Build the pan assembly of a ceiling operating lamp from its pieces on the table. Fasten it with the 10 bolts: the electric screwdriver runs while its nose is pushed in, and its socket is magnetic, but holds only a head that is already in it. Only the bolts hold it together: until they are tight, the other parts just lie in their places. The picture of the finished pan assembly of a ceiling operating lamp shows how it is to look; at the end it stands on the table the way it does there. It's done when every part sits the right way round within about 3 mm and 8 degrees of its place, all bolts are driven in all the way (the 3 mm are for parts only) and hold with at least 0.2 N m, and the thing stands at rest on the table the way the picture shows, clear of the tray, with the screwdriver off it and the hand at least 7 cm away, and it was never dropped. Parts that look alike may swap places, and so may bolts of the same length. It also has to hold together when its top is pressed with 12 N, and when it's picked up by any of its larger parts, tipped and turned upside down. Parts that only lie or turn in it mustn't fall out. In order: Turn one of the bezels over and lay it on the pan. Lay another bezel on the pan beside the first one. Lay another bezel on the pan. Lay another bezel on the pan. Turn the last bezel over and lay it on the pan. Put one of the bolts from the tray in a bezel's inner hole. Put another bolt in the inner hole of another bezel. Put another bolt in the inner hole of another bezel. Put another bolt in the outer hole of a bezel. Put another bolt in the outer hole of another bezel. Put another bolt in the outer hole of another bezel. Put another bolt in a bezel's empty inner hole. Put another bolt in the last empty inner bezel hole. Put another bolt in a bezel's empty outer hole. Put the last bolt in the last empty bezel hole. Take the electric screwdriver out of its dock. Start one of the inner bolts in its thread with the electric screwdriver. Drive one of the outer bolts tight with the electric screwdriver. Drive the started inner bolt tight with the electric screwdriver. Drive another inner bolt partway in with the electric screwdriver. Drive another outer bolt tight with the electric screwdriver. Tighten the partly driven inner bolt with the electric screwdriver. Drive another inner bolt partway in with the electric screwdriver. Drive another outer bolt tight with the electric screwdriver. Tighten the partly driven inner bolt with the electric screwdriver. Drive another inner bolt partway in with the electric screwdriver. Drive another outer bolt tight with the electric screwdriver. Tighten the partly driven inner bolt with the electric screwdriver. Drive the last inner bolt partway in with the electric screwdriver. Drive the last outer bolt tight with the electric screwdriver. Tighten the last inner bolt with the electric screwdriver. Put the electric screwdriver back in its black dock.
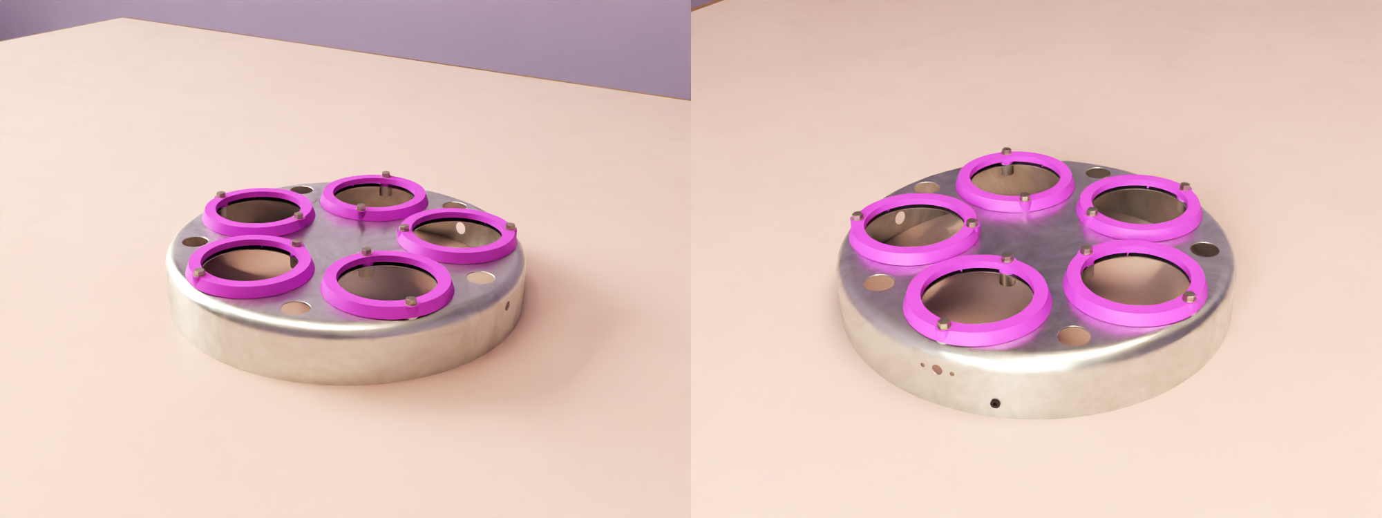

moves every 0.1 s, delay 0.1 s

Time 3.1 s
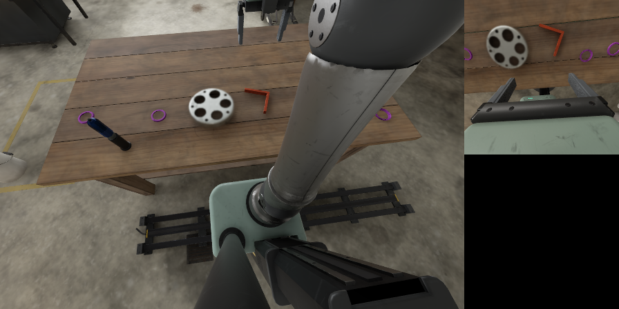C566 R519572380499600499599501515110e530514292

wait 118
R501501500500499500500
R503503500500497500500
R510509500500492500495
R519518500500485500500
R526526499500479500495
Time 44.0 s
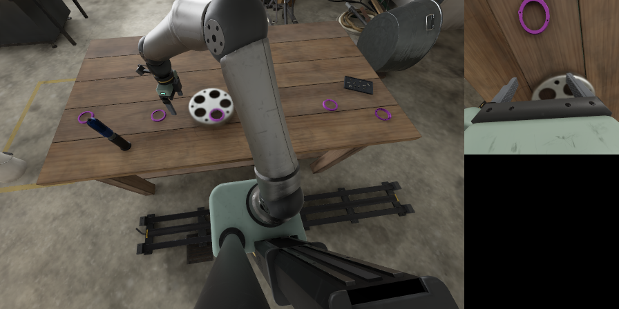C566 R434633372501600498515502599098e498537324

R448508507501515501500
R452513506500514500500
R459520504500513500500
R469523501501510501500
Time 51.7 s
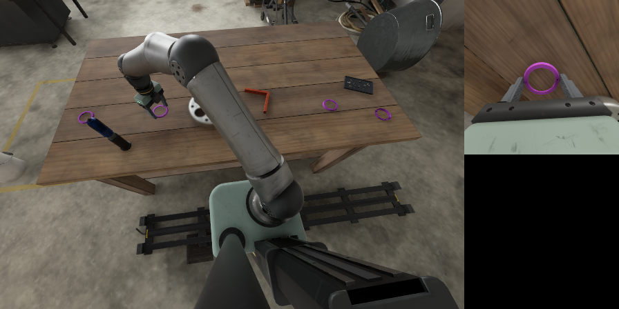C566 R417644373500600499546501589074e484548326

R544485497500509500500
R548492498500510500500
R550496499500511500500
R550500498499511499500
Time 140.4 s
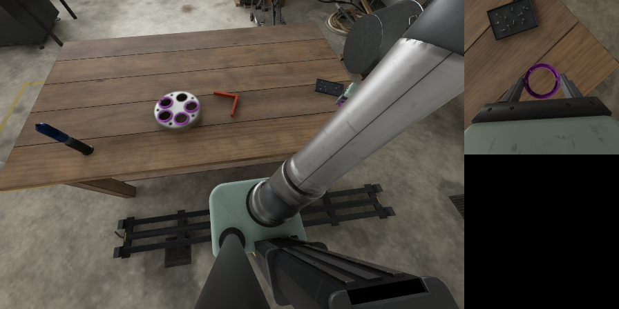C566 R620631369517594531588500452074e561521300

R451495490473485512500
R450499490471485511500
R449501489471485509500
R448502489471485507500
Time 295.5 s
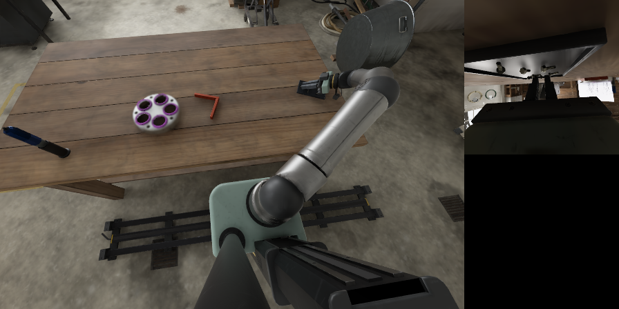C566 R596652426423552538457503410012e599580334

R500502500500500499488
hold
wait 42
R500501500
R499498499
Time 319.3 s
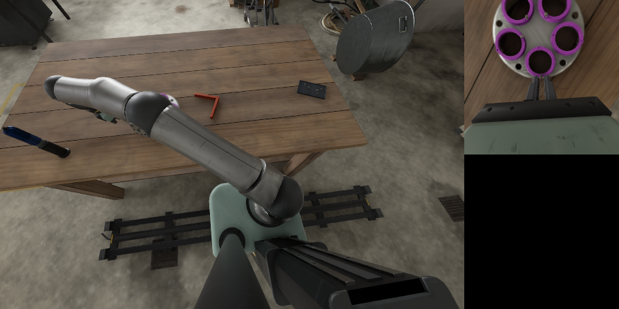C566 R386637359521595521571500429010e458565309

R499484499494500507500
R500491499496500505500
R500497500498500503500
hold
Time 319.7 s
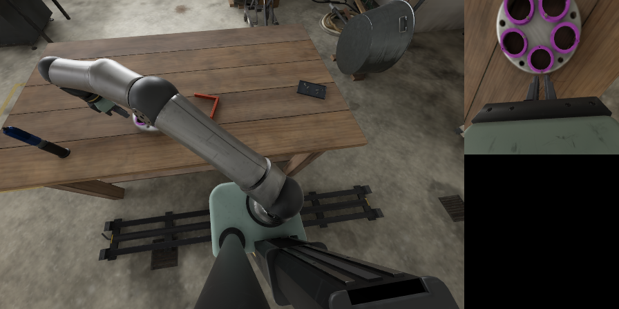C566 R386631359513598515571501429010e461561311

hold
hold
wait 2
B500494500
B500480500
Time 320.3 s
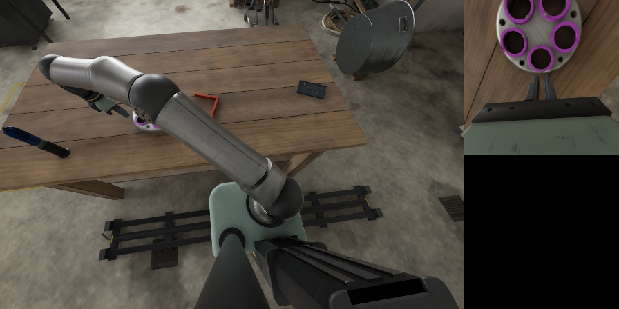C566 R386630359512598514571502429010e462560311

B500465500
R502499500 B500455500
B500453500
B501460500
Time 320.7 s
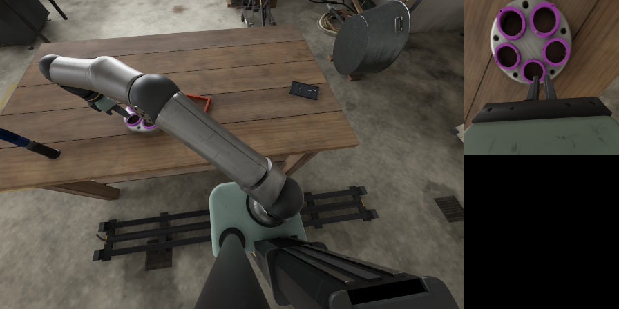C566 R386631359512598514571502429010e462560311

B501475500
hold
hold
hold
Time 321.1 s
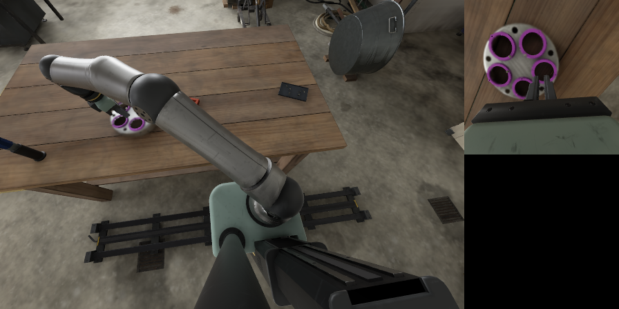C566 R386630359512598514571502429010e462560311

hold
hold
hold
hold
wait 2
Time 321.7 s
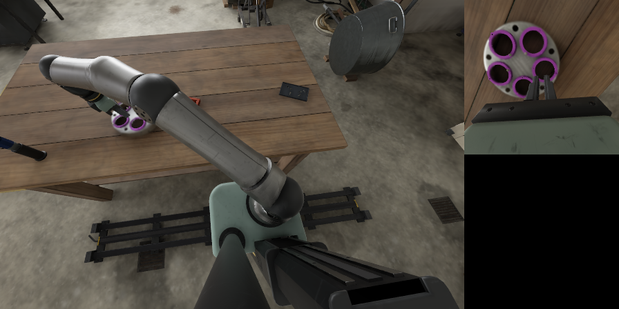C566 R386631359512598514571502429010e462560311

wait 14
R503500500
R507501499499501501500
R517501499498502502500
R529501499497504503500
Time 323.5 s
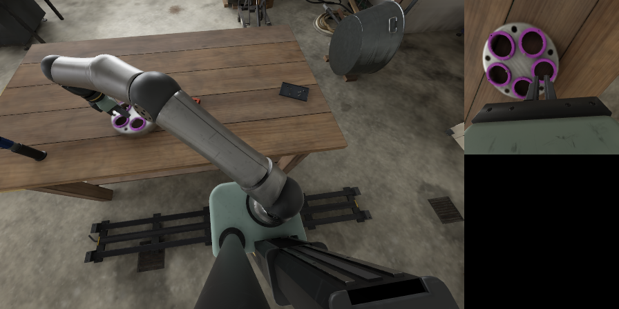C566 R388631358511598514570502429010e463558311

R541501498496505505500
R549502498495505506500
R551501497495506506500
R550502496495507506500
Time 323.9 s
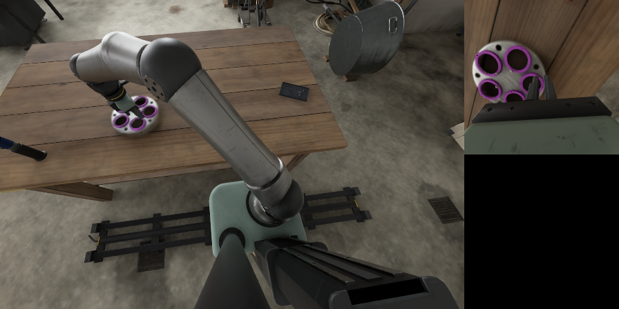C566 R407632358504600507564502424010e482538311

R550502496494506506500
R551503498494506506500
R552503500495506506500
R552501501496506507500
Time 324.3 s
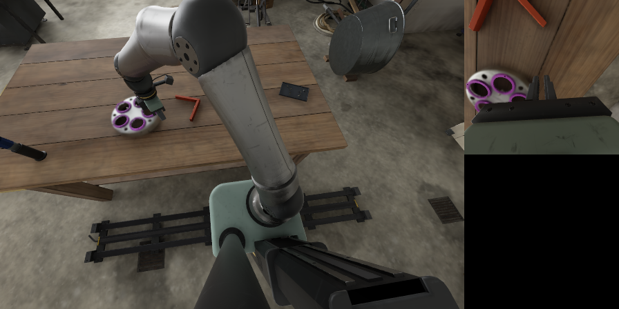C566 R427633357496600500557502418010e495530310

R551500504496506507500
R551500507495506507500
R550500509495506507500
R549500511496506507500
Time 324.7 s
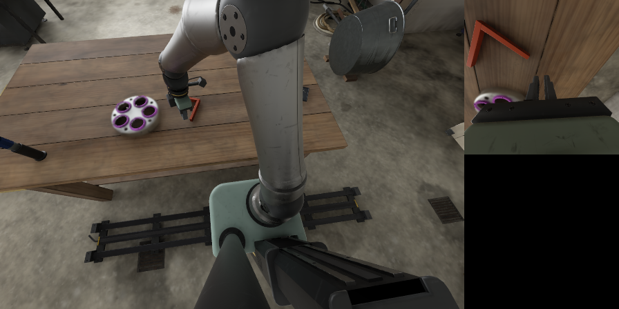C566 R450633359484599494549503413010e511522307

R548500513496506507500
R548499515496507507500
R549498516497507507500
R548498516497506507500
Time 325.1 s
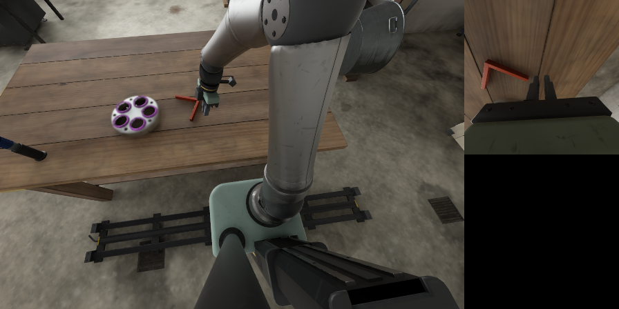C566 R472632364473596491540502408010e522520307

R549499515497506508500
R550500515497506508500e525502507
R551500514497506508500
R551500514498506508500
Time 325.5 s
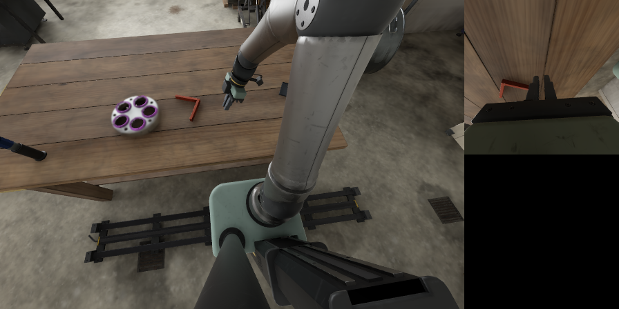C566 R494632371460591490531503405010e533520309

R551500513498507508500
R552500512498507508500
R551500512498506508500
R550499512498506508500
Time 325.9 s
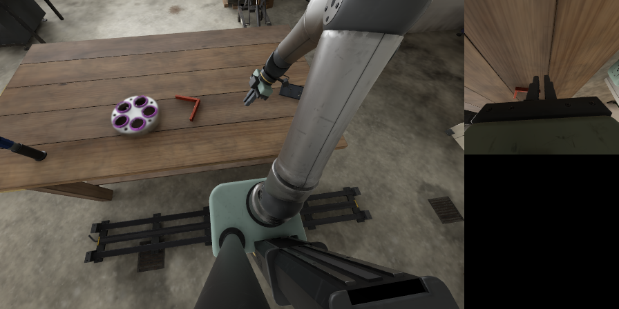C566 R520631378447584492520503402010e546523314

R549499514499506508500
R550500517499506508500
R549501519499506508500
R548503520499506508500
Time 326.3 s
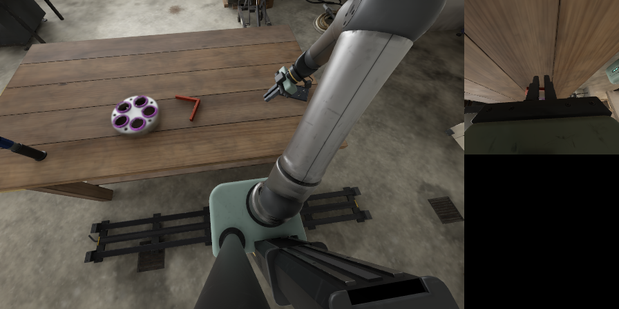C566 R542631385436577495510503401010e558530321

R546505522500507508500
R545508526500507508500
R543509527500506507500
R541510527500506507500
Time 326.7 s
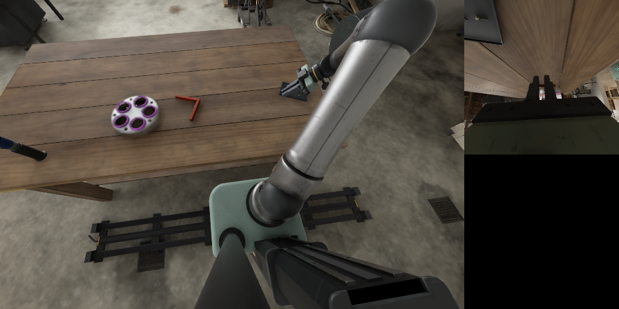C566 R563633395427568502500503400010e572543329

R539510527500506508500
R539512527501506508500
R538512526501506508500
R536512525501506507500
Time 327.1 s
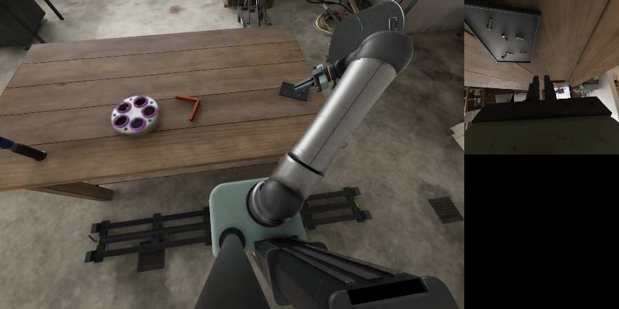C566 R579637406421561507493502400010e582557335

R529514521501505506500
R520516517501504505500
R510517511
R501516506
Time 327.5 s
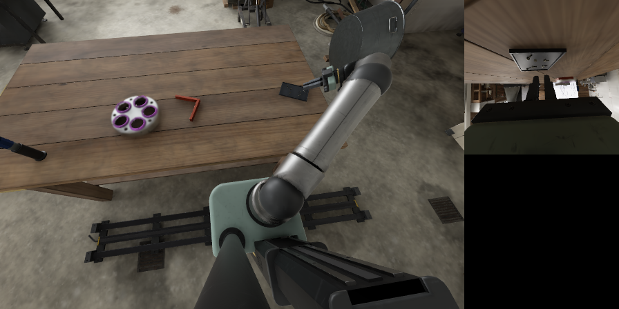C566 R593645416416553514485502401010e592579340

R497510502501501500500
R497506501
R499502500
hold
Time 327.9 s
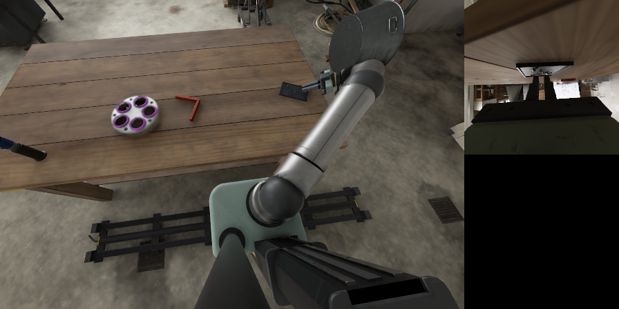C566 R592648417416552515484503401010e592580340

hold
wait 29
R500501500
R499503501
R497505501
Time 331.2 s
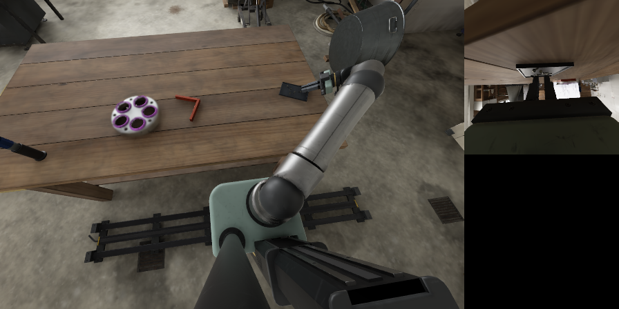C566 R592649417416552515484503401010e592580340

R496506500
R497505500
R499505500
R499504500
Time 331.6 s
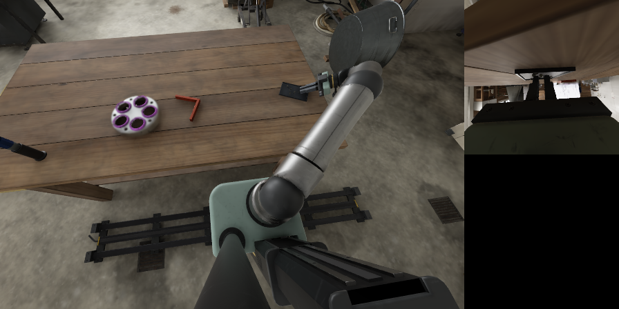C566 R591651417416552515484503401010e592581341

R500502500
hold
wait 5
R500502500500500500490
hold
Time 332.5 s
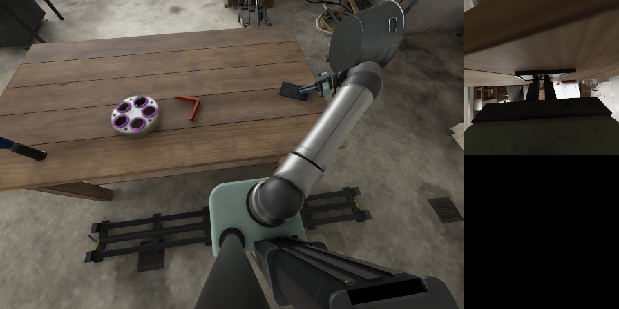C566 R591652417416552515484503401010e592581341

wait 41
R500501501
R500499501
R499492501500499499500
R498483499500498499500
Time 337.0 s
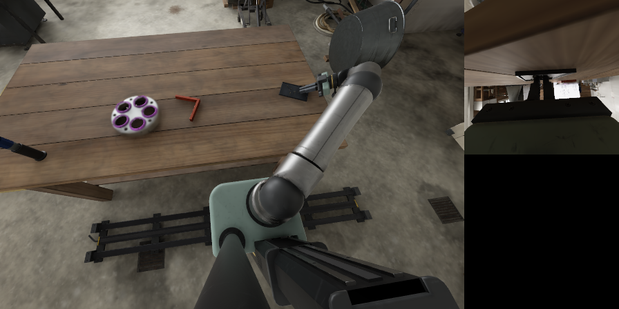C566 R590652417416552515484503401006e592581341

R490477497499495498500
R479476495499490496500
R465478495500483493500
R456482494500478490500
